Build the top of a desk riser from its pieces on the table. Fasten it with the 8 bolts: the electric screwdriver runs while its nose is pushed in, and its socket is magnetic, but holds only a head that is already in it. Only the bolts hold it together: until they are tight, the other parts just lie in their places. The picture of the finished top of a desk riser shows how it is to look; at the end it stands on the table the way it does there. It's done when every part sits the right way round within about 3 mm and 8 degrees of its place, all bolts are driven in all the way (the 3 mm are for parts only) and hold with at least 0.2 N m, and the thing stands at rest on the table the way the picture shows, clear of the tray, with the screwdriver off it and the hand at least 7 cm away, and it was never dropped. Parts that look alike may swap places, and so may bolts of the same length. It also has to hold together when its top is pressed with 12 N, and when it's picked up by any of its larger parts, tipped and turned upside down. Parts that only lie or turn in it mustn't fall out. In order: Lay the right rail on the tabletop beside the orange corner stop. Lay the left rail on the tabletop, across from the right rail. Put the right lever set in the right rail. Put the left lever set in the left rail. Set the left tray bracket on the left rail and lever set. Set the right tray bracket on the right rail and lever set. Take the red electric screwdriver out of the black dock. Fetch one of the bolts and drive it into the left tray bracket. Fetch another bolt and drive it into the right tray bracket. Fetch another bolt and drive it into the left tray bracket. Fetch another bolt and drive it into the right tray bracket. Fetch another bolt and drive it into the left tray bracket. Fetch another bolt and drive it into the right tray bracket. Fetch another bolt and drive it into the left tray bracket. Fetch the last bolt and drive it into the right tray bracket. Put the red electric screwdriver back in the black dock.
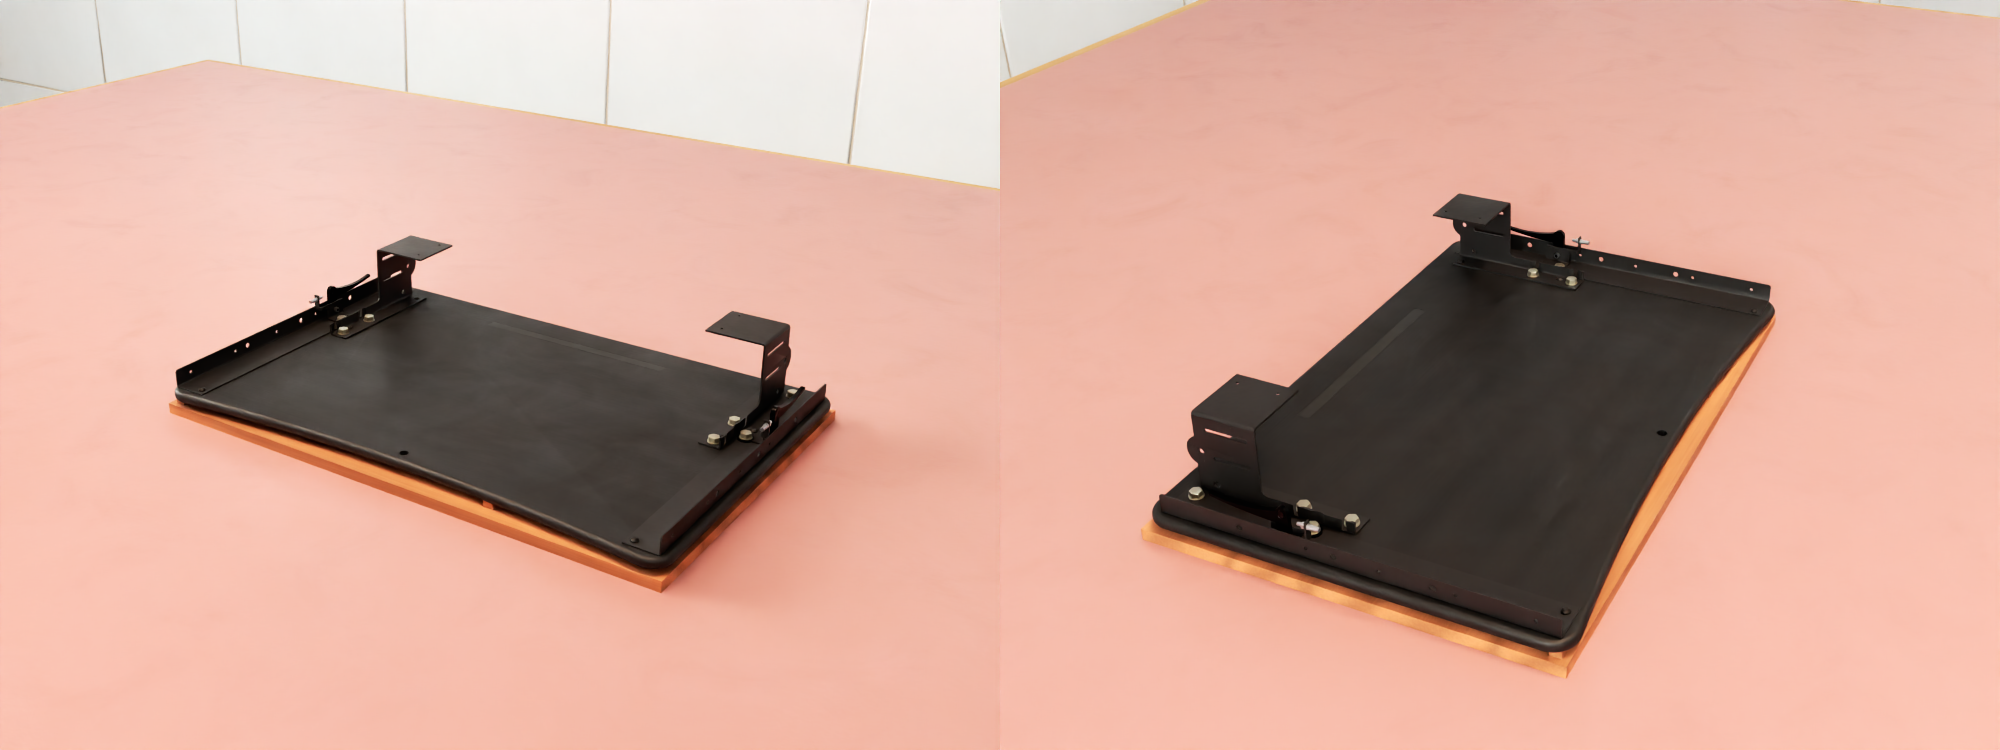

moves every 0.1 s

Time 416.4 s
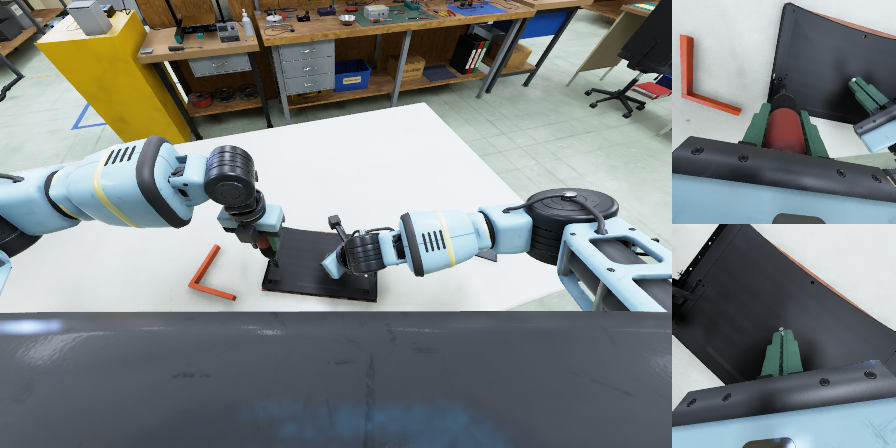C556 R496644320464586536571499571002e589570298 L461615313500600499599500489036e388554289 E500556

R500507500 L500498501
L500496501
L500494501
L500487500
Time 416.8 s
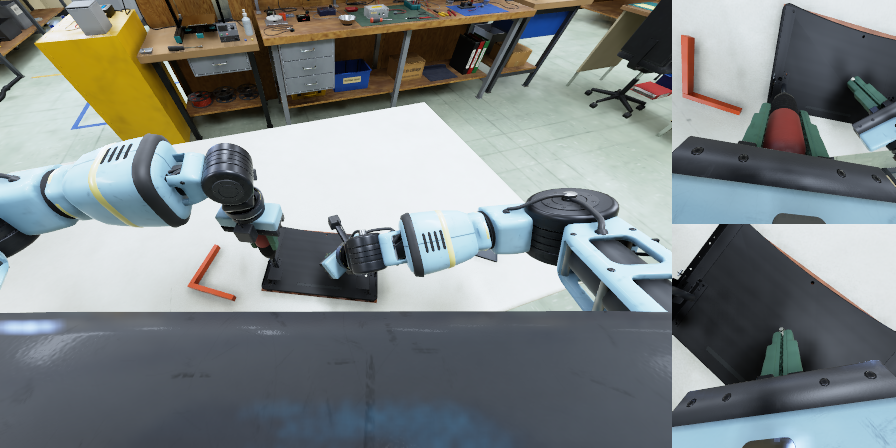C556 R496644319464586536571500571002e589570298 L460613313500600499599500489036e388554289 E500556

L501480500
L500475500
R500505500 L500470500
R500502500500500500500 L501464501e500480503
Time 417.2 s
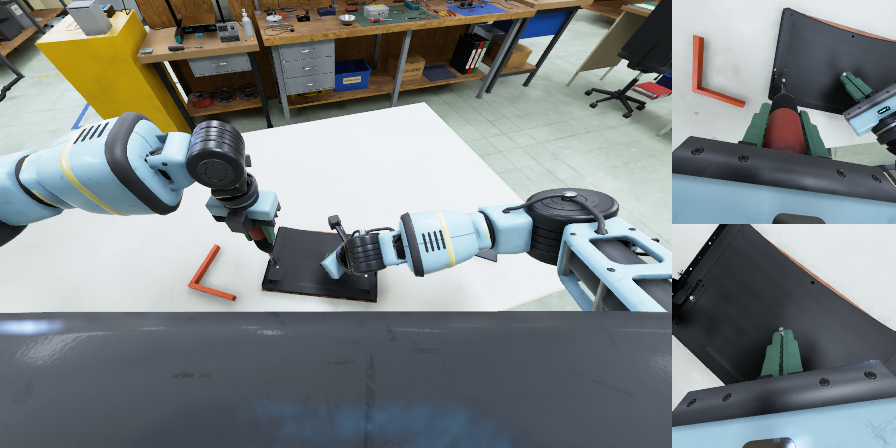C556 R496644319464586536571500571002e589570298 L461603313501600499599499489036e387549289 E500556

R500499500501500501500 L501459501
R500492500505500505500 L505459502
R500484500509500509500 L511463503
R501480499513500514500 L523473505
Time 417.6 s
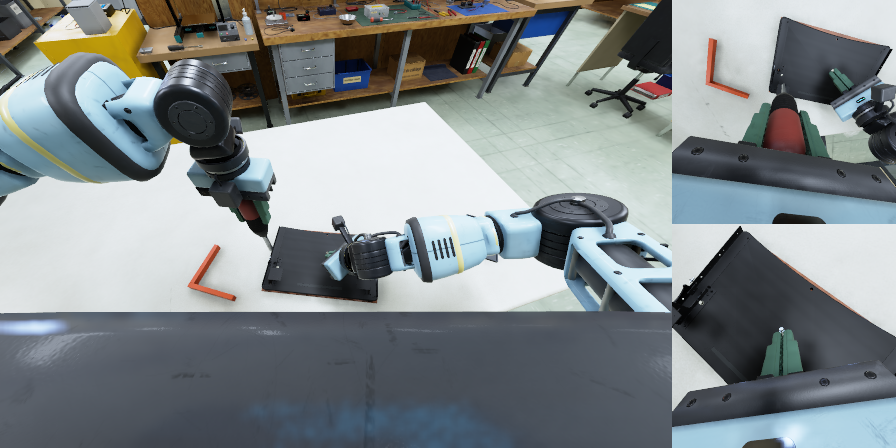C556 R496642319460582541571499571002e593572295 L462587313501600499599499489036e390540292 E500556

R501477499516500517500 L535483507
R501476499518500518500 L542490508e539491521
R501475498519500519500 L545492509
R502476497518500518500 L545494509
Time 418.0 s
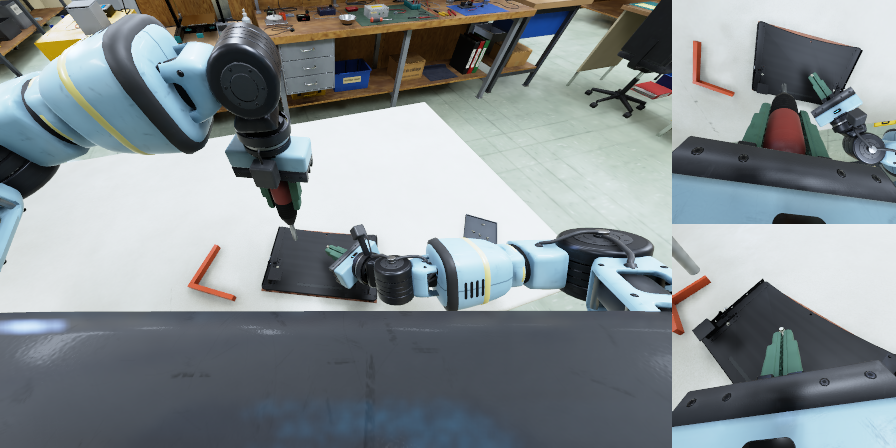C556 R497630319440554560571499571002e604581284 L480580317500600498599500489036e406537301 E500556

R503477497516500517500 L545496509
R502482498513500513500 L538499507
R501489498509500509500 L528503505
R500495499 L516507504e514500503
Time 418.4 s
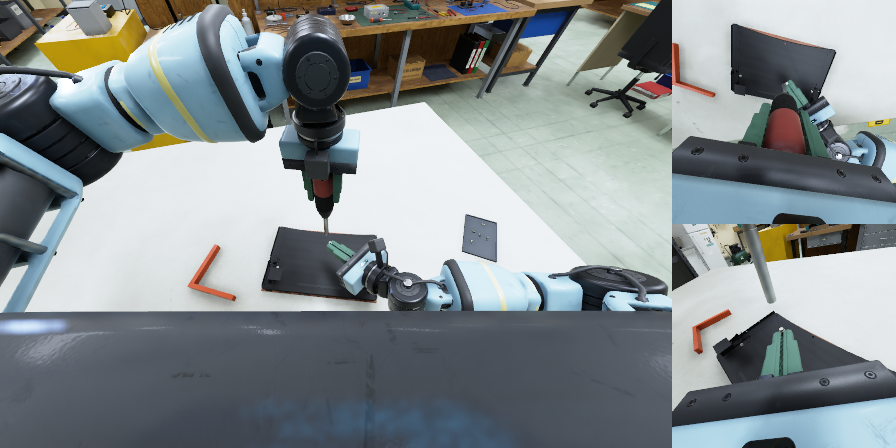C556 R497622318432529568571500571002e610589273 L497580320500600498599500489036e422536306 E500556

R500498500 L506509502
L501508500
L500506499
L499503500
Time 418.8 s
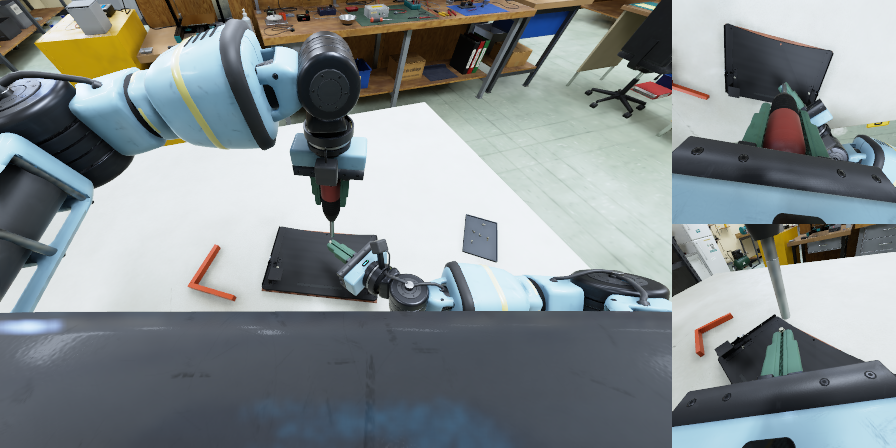C556 R498622318432528568571500571002e610590273 L499583320500600498599499489036e424537306 E500556

hold
L500499500
hold
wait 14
L500500499500496500500
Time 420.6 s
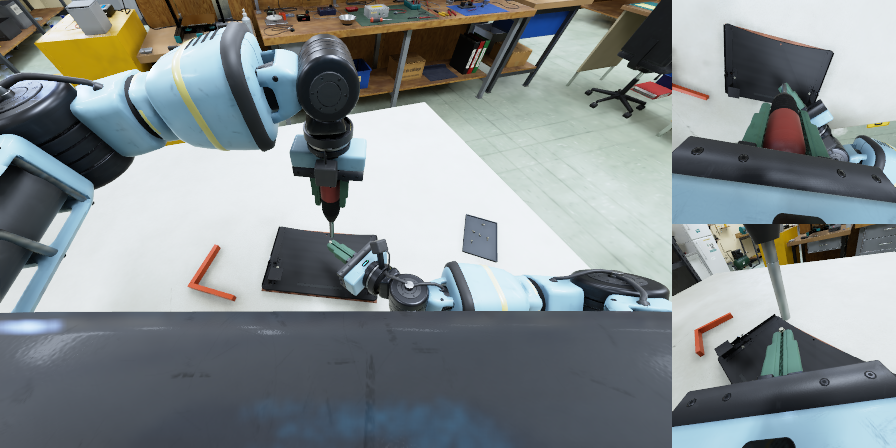C556 R498622318432528568571500571002e610590273 L499584320500600498599499489036e424538306 E500556

L499501498500491500500
L498501497500485500500
L498502496500479500500
L498502496500475500500
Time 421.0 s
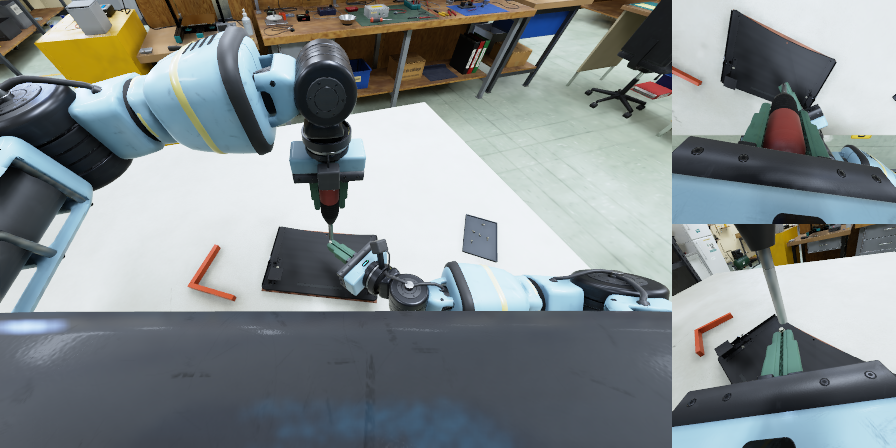C556 R498622318432528568571500571002e610590273 L498585319501600498600500506036e423538306 E500556

L498503497500474500500
L499502498500478500500
L500502499500484500500
L501501500500495500500
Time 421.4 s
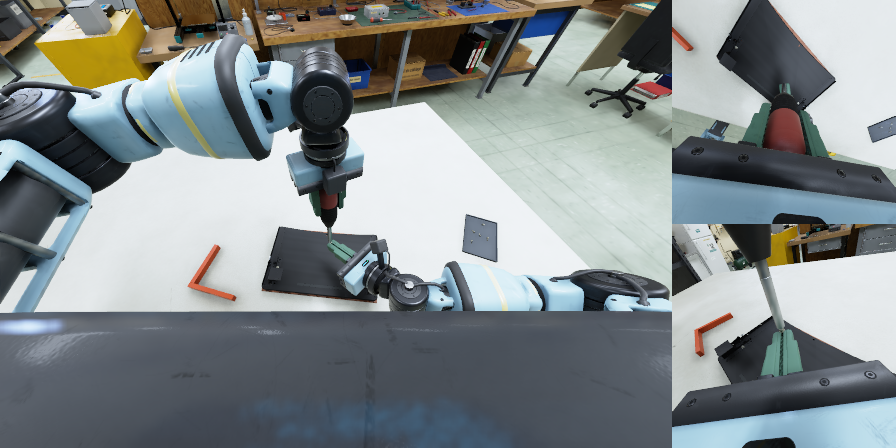C556 R498622318432528568571500571002e610590273 L497586318501600499590500543036e422539306 E500556

L501501500500508500500e501498500
L501500500500518500500
L500499500500525500500
L499500499500527500500
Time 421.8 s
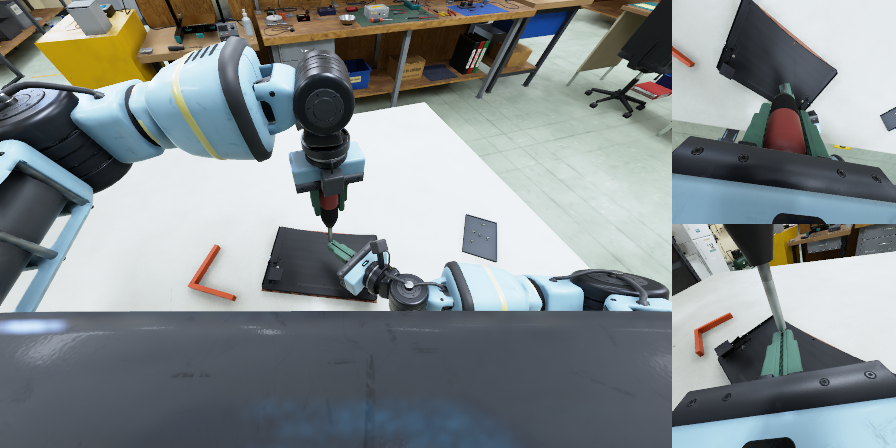C556 R498622318432528568571500571002e610590273 L498587319501600499598500520036e422539306 E500556

L499499499500527500500
L500499499500527500500
L501499499500527500500e502497500
L501499499500527500500
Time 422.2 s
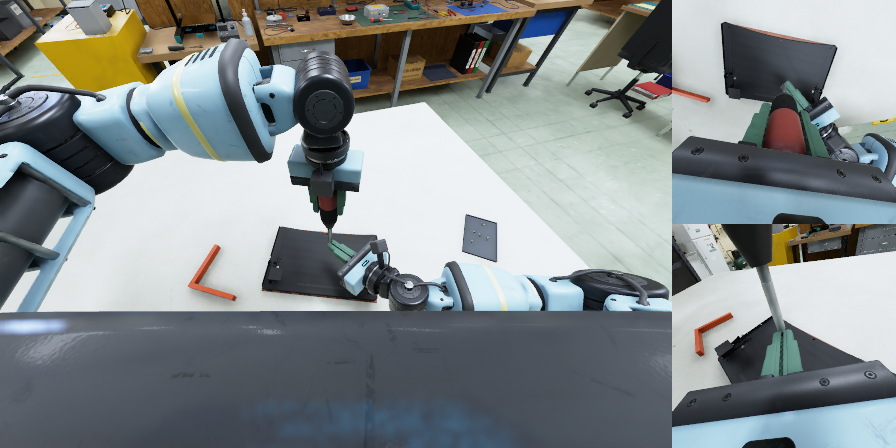C556 R498622318432528568571500571002e610590273 L498587318500600499598499479036e422540306 E500556

L502499500500527500500
L501500501500527500500
L500499501500527500500
L498499501500512500500
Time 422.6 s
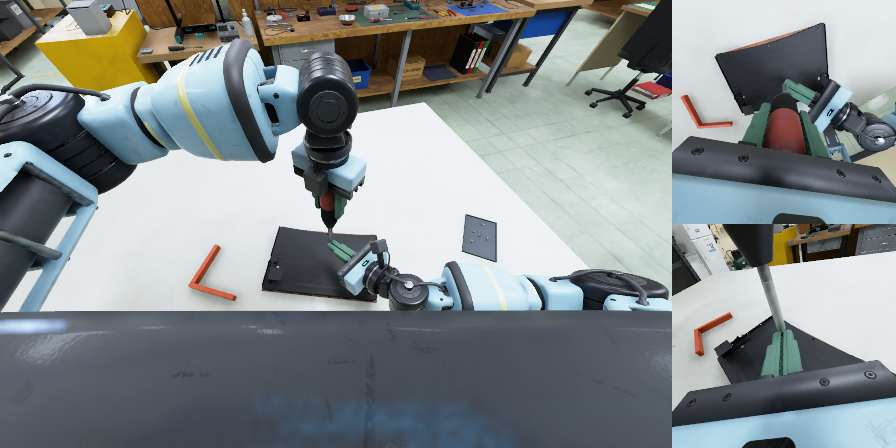C556 R498622318432528568571500571002e610590273 L498587319499600499581500441036e423540306 E500556

L498500501500490500500
L498500501500476500500e497498500
L499499499500473500500
R501499499 L500499498501473500500
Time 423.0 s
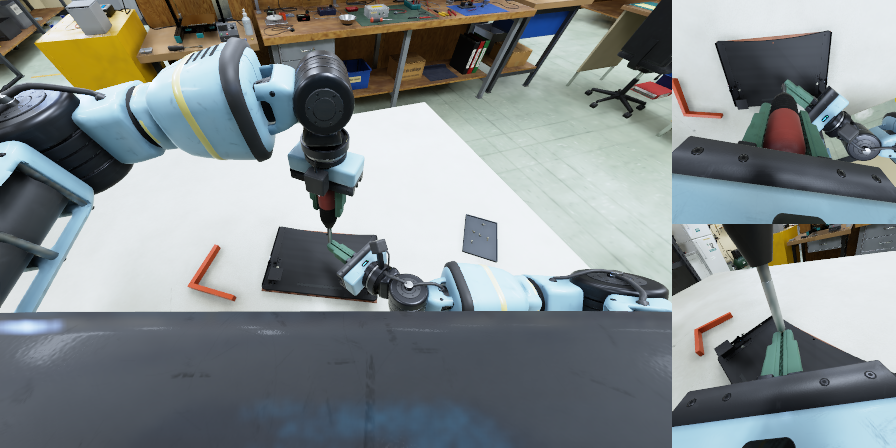C556 R497622318432528568571500571002e610590273 L497587318501600498593499465036e422540306 E500556

L502499498501473501500
L501500500500473501500
L501501501500473500500
L500500501500473500500e499498500
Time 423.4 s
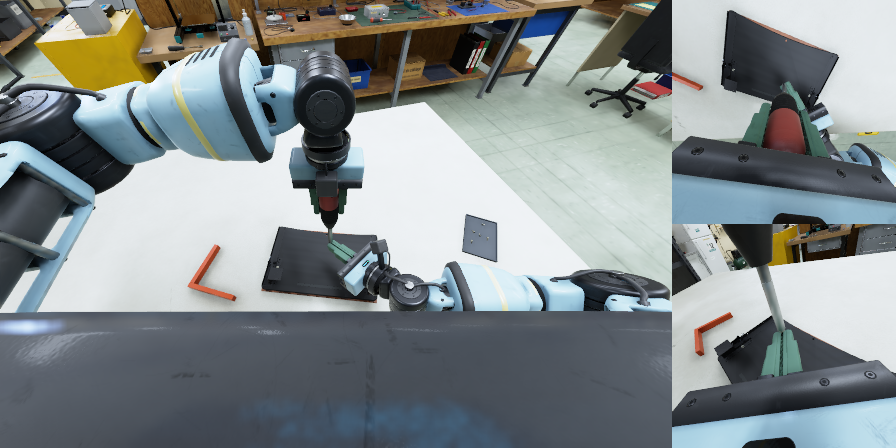C556 R498622318432528568571500571001e610590273 L498587318501600498600500505036e422540306 E500556

R500498500501500501500 L500500501500473500500
L500500500500473500500
R500499500 L500500500501473500500
L499500499501480500500
